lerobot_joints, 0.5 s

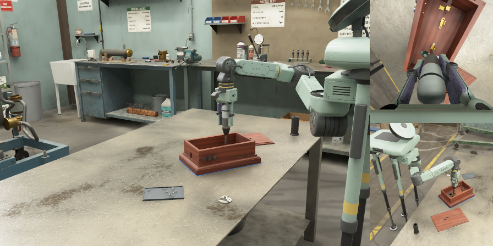R joints 62 107 -72 111 -68 100 -23, 653 -21 943, 0 0 -100, 97 -23 0, 35. Torso joints 583. Base. Camera -55 1309 1359, 55 -79 -27, -82 -57 -3
{"j1.pos": 61.8, "j2.pos": 106.6, "j3.pos": -72.4, "j4.pos": 110.8, "j5.pos": -67.9, "j6.pos": 99.7, "j7.pos": -23.3, "grip.pos": 29, "t1.pos": 583.3, "forward.pos": 0.0, "left.pos": 0.0, "turn_left.pos": 0.0}

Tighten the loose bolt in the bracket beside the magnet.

{"j1.pos": 61.8, "j2.pos": 106.4, "j3.pos": -72.7, "j4.pos": 110.9, "j5.pos": -68.0, "j6.pos": 99.6, "j7.pos": -23.3, "grip.pos": 0, "t1.pos": 583.1, "forward.pos": 0.0, "left.pos": 0.0, "turn_left.pos": 0.0}
